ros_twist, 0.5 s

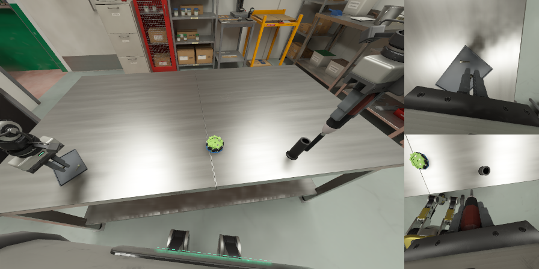R 386 -306 312, 0 0 -100, 30 -95 0, 30. L 304 557 47, 0 -3 -100, -98 17 -1, 8. Base. Head 5 50. Camera 117 7 522, 64 6 -77, 9 -100 0

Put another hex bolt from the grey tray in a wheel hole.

right_twist: {linear: {x: 0.000, y: 0.000, z: 0.000}, angular: {x: 0.00, y: 0.00, z: 0.00}}
right_gripper: {position: 0.020}
left_twist: {linear: {x: 0.062, y: -0.182, z: 0.026}, angular: {x: -0.52, y: 0.03, z: 0.38}}
left_gripper: {position: 0.000}
cmd_vel: {linear: {x: 0.000, y: 0.000}, angular: {z: 0.000}}
head: {pan: 0.00, tilt: 0.00}
